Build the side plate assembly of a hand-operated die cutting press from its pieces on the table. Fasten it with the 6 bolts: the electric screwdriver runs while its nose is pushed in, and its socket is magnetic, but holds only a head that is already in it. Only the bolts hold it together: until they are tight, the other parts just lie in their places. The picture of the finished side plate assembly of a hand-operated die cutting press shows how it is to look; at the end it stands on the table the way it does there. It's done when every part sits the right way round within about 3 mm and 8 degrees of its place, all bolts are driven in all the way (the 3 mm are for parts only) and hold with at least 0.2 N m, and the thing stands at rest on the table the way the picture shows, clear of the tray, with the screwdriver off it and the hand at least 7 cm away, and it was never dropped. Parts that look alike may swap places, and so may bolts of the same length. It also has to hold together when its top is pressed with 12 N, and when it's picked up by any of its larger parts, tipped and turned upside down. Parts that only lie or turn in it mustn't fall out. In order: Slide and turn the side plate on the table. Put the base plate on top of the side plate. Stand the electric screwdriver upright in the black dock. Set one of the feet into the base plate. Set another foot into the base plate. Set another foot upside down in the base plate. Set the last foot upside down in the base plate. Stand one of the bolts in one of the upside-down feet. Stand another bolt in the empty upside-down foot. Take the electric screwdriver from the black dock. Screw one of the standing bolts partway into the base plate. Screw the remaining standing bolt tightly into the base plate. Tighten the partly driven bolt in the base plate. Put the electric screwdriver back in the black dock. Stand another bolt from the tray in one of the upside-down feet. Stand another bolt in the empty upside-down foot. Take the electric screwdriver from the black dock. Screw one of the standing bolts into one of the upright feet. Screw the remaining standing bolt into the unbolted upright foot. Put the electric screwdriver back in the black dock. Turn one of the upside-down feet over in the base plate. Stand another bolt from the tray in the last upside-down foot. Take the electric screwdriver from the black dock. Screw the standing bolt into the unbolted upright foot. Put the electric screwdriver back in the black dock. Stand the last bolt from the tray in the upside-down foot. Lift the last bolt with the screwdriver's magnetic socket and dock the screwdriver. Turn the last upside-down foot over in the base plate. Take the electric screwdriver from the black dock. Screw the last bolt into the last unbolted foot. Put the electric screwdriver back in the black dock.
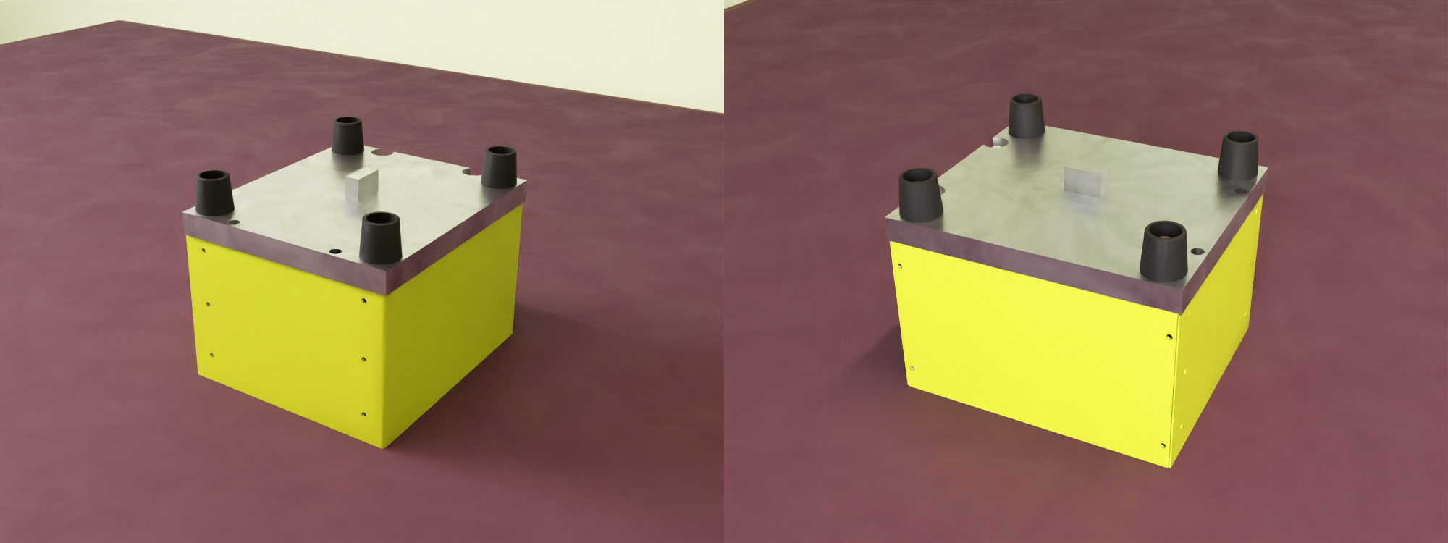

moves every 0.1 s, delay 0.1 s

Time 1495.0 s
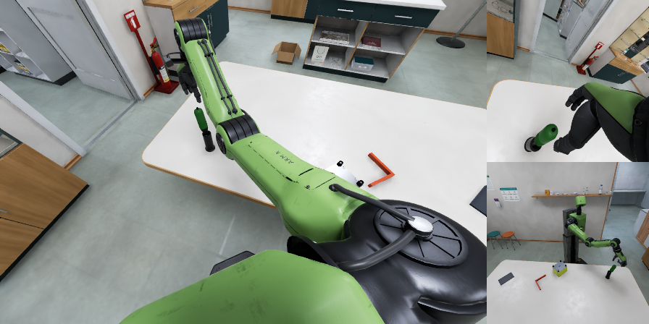C556 R454604392510599490441513579070t515505625i523589625m506589626r490540566e498583322 E478556

hold
hold
hold
hold
hold
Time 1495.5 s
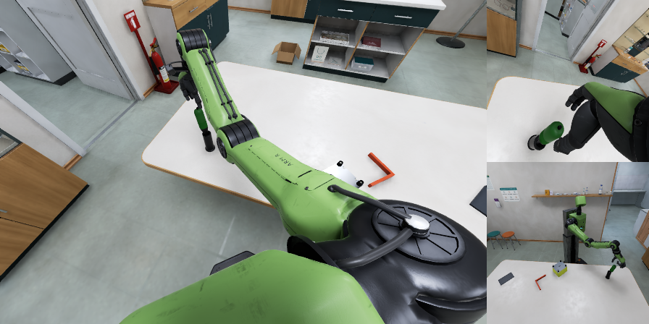C556 R454608391510599489440515579070t515505625i523589625m506589626r490540566e498585321 E478556

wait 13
R500501500
R502504498
R504508497
R505516495500499500500
